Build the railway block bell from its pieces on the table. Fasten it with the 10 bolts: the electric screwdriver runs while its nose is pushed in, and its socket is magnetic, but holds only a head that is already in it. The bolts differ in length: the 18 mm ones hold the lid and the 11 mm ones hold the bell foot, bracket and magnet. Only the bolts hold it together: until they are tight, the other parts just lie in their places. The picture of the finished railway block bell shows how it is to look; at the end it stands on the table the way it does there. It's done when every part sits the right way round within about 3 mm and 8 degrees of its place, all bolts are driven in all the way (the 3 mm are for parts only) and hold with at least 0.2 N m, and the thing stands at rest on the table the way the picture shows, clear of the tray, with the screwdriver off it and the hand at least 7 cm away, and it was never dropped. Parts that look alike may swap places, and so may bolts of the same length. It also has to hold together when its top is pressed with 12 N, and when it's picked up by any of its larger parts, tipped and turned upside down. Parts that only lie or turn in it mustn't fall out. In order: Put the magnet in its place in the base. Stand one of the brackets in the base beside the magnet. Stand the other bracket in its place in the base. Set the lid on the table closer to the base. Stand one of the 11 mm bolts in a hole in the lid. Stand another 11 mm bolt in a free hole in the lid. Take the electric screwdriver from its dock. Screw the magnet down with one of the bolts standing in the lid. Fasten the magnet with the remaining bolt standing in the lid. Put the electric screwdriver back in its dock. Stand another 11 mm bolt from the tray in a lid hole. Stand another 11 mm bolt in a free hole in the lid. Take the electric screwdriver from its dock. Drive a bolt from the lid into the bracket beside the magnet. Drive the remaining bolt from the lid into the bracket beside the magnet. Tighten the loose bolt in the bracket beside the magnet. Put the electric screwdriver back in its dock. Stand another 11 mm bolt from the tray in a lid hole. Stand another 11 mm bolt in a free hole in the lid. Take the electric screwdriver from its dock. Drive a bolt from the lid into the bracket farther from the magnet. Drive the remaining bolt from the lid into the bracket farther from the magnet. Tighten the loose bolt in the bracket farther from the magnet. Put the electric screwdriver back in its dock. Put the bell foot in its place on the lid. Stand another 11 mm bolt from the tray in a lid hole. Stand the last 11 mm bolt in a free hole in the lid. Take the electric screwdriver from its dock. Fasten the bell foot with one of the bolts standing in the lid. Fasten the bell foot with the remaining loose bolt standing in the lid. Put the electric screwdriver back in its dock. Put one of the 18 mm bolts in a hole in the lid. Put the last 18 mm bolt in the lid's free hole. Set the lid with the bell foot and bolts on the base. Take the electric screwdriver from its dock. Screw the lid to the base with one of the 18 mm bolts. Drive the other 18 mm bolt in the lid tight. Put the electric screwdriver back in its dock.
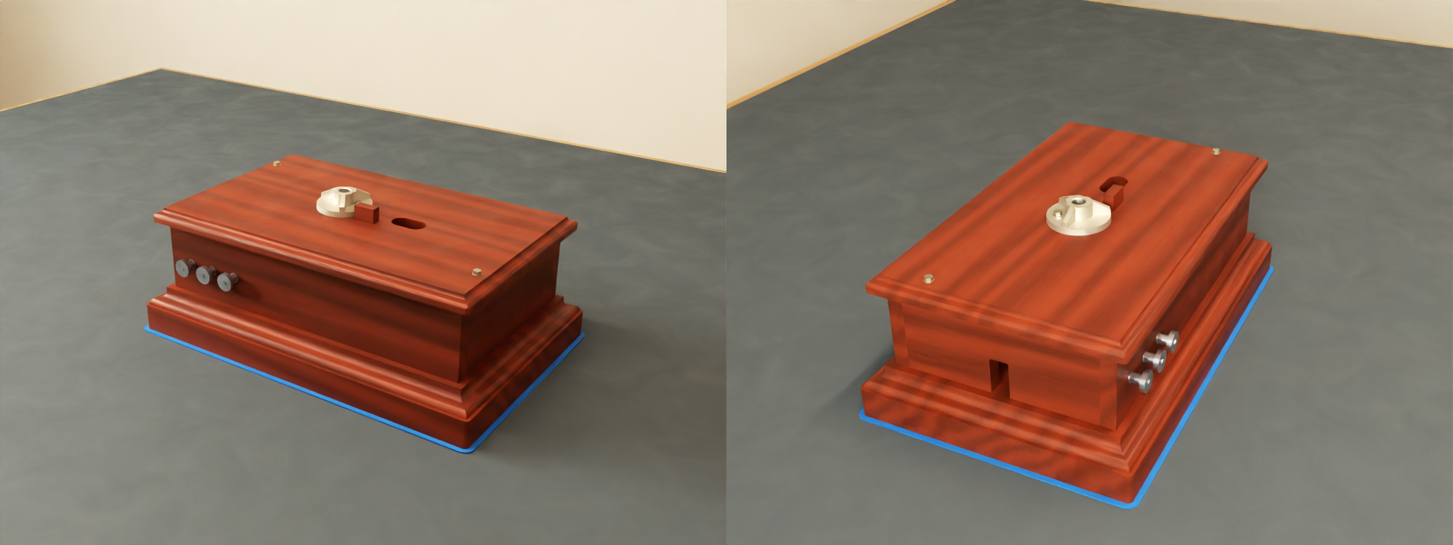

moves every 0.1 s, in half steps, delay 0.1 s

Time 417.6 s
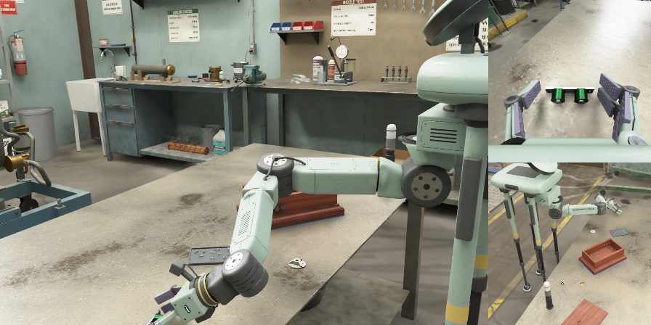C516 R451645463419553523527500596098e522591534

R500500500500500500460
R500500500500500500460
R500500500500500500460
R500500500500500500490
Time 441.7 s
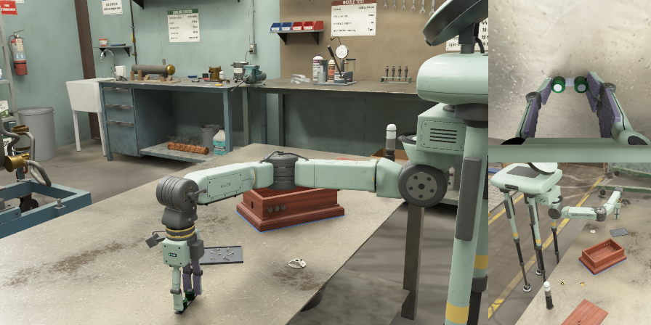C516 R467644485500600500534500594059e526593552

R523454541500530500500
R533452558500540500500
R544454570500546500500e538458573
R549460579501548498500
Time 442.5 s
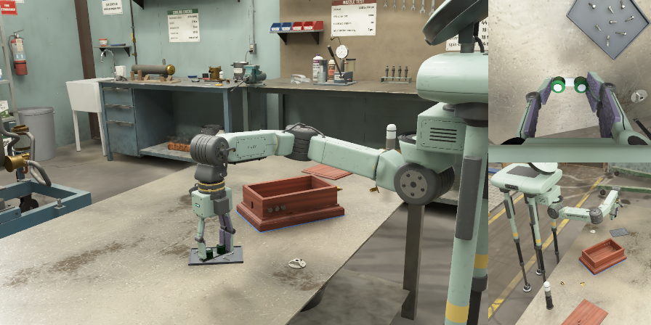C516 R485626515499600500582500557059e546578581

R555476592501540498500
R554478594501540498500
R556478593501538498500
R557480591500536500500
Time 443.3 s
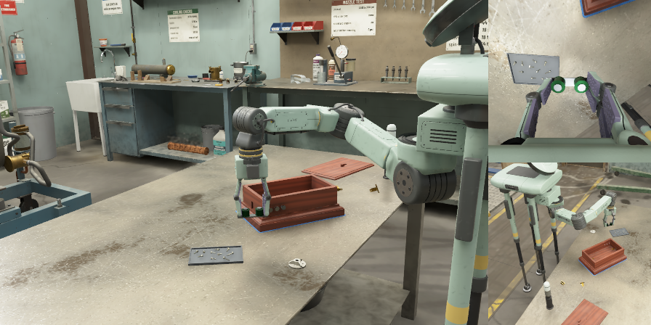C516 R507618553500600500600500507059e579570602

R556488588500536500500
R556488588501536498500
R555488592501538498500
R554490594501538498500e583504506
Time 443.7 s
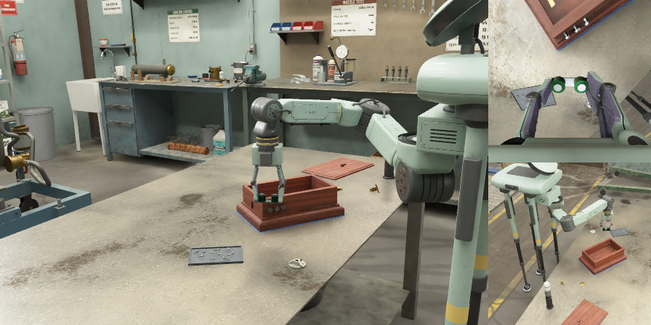C516 R520615572500600500598500480059e599569607

R556490593501538498500
R556492594500540500500
R556492594502542501500
R556496594503542499500
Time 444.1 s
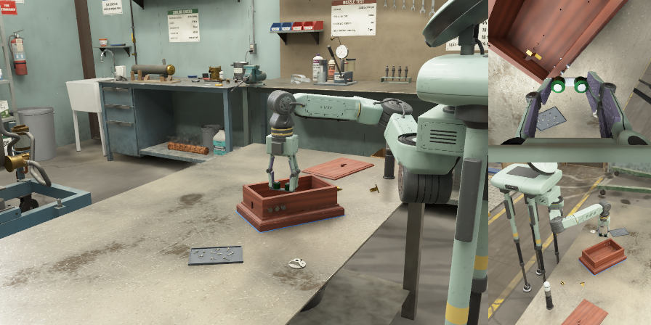C516 R531614592499600499588500452059e617569607

R555500592501542498500e556506494
R555506592500546500500
R552512587500548500500
R548522581501550498500
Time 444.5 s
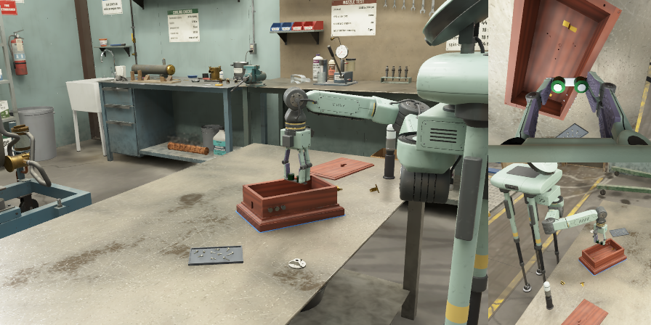C516 R543614612500600499567500426059e631570606

R541532567503546499500
R528542545502536501500
R515548527502522501500
R508552512500512500500
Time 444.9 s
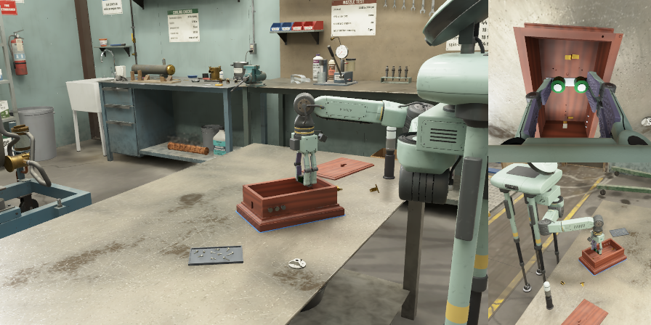C516 R551624626500600500540500408059e639573604

R503550503
R500544500e503528503
R498534499
R499522497
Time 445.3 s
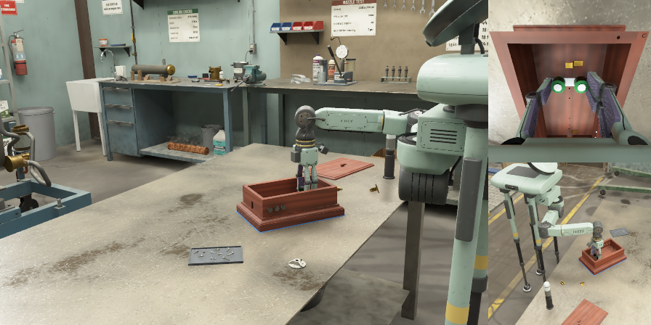C516 R552633626500600500538500408059e639578605

R500510500
hold
R500500500
hold
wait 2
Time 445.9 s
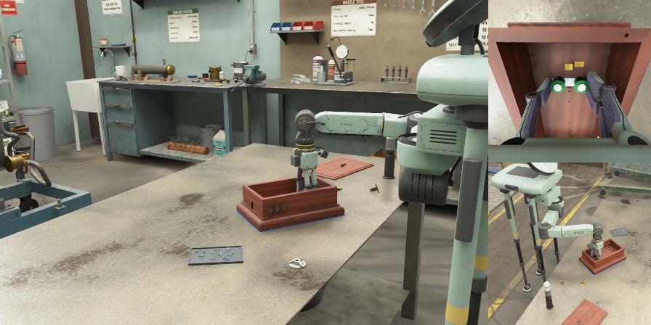C516 R552635626500600500538500408059e639579605

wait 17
R499500502
R499502502499500502500
hold
R500502500
R500504500
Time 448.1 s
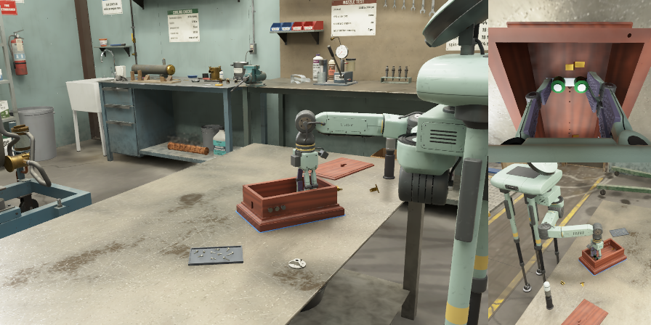C516 R551635626499600500538500408059e640580605

hold
hold
R500502500500500500514
R500502500500500500510
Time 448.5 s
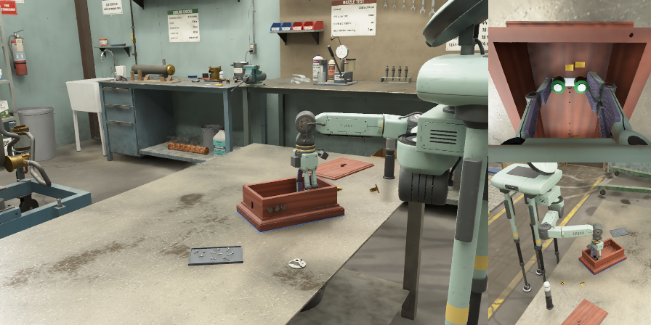C516 R551636626499600499538500408060e640580605

hold
hold
hold
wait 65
R500496500
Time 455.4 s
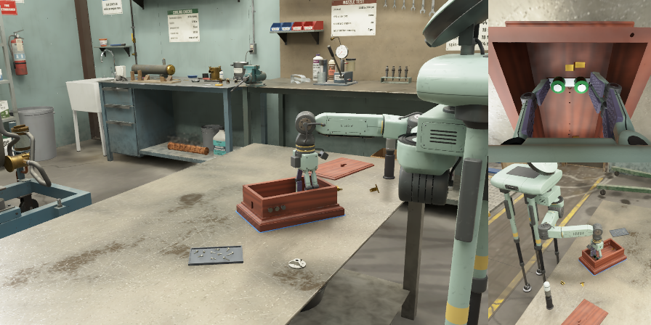C516 R551636626499600499538500408070e640580605

R500492500
R500478500
R500464500
R500448500
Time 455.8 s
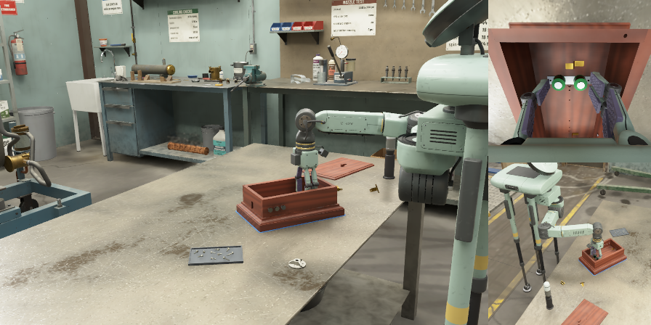C516 R551633626499600499538500408070e640579605

R502438501500498500495
R506434511498488499500
R517438524496478500488
R527450541493466502500
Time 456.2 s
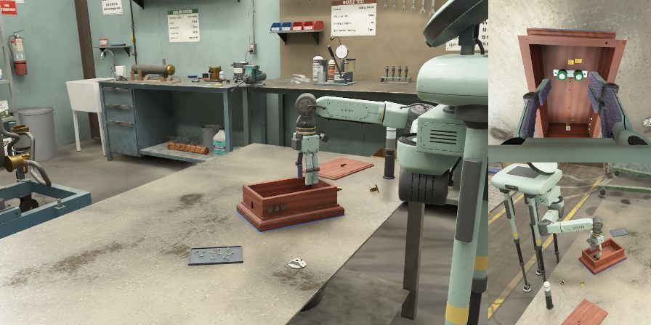C516 R553618629499600498546499411059e639572604

R538466557491456501487e504482495
R548486570491452501500
R554502581493452502488e501498498
R556520582492452503500
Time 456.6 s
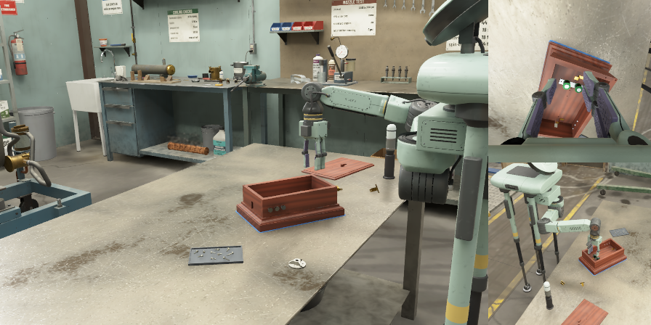C516 R561614641499600492570495429045e639570603

R558526583492452503489e492500503
R558534583492454505500
R553538578493456506492
R552548576493456506500
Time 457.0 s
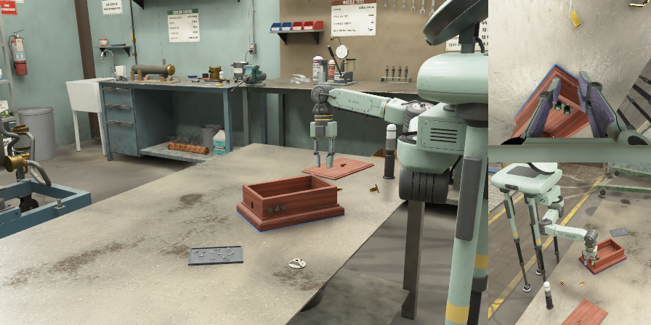C516 R575620661499599483592494461025e636574605

R551552573493456506500
R547562567493456506500
R539566560495458507497
R530564546496464505500
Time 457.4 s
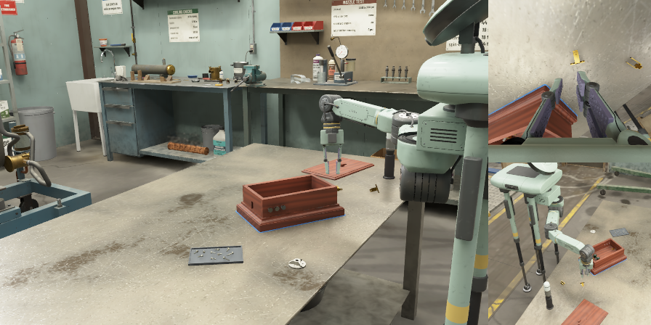C516 R585633675500597477600498493022e626581609

R521554529499472504500
R511538517499482502500
R503524508
R499514502
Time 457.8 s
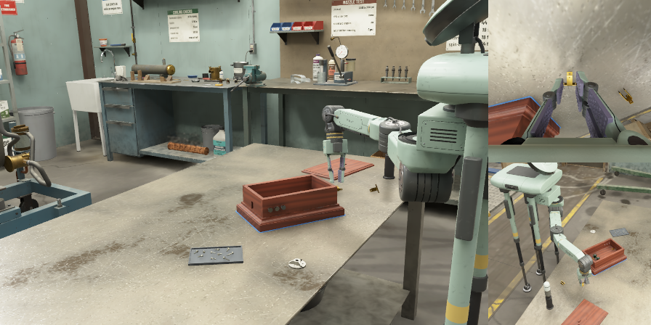C516 R588641680501597475600501507022e619586610

R500506500
hold
R500502500
hold
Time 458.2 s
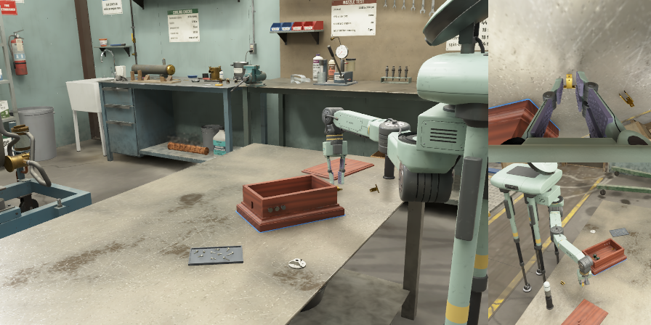C516 R588642680501597476600500507022e620586610

hold
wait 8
R498504499500498500500
R499508497
R499512497
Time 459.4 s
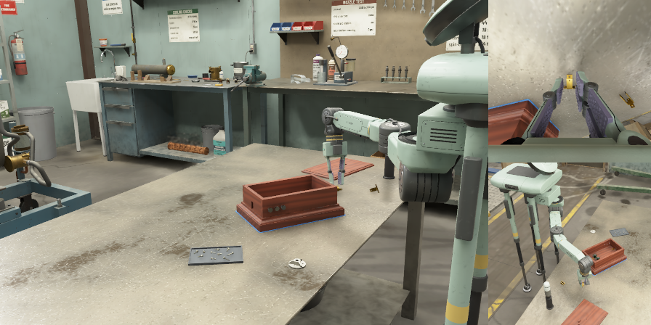C516 R588643679502597476600500508022e620586610

R500514496
R501510498
R501506498
hold
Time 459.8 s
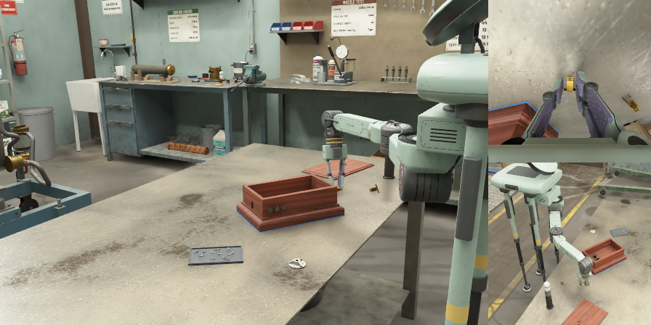C516 R588645679502597476600500508022e621588610

hold
hold
R500500500500500500478
hold
hold
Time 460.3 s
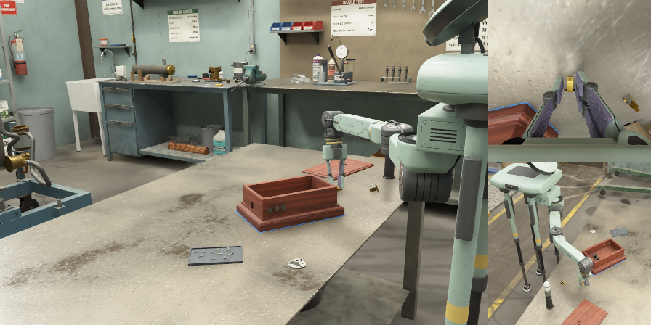C516 R588645679502597476600500508018e622588610

hold
hold
hold
hold
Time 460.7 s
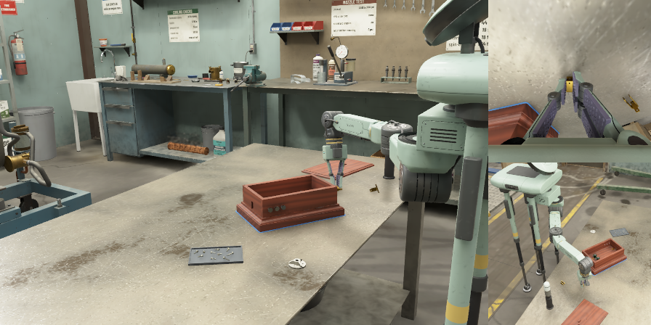C516 R588645679502597476600500508010e622588610

hold
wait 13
R500496500
R500492500
R499486502501498503500
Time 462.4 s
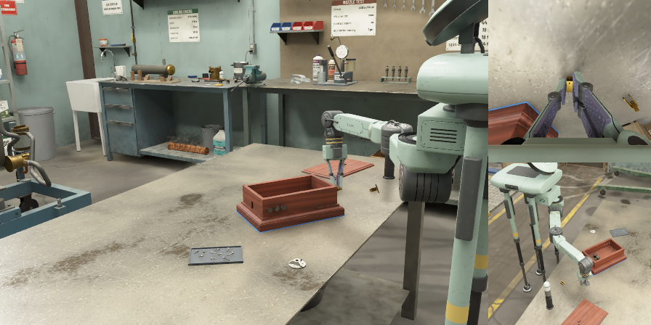C516 R588645679502597476600500508010e622588610

R497480503502494507500
R494480504506484517500
R489482506509476527500
R483490511515464540500
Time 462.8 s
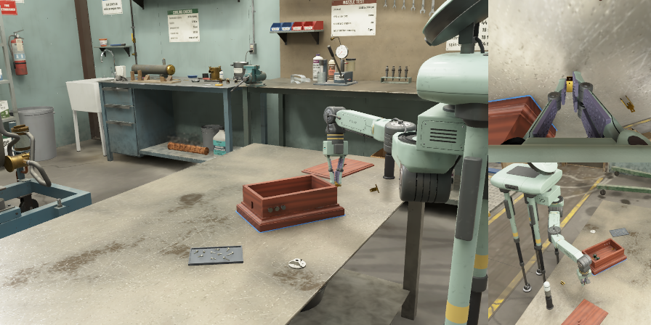C516 R587641679495598479598508516010e624586610

R476496512519456550500
R475500514525454552500
R473500513527454551500
R475500514530456550500
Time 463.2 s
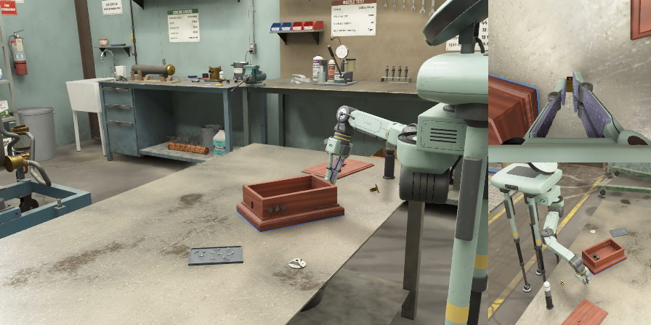C516 R582640682467593487580535549010e636591607

R475500516536456550500
R475500514541458548500
R475500514544462547500
R475498514547464546500
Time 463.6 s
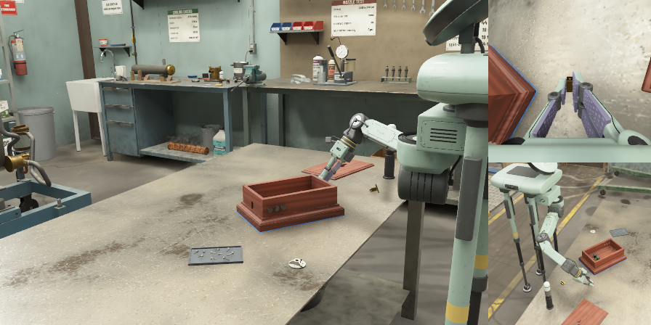C516 R576640685438578496544539581010e644601604

R477500515549468545500
R478502513548472542500
R480506512548476538500
R484510509540482530500
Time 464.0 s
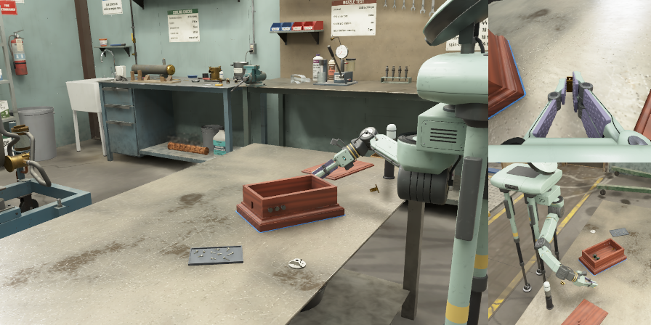C516 R572640688416555502513516598010e647615600

R488514504526488521500
R492516503515494510500
R497518501505498504500
R500512500
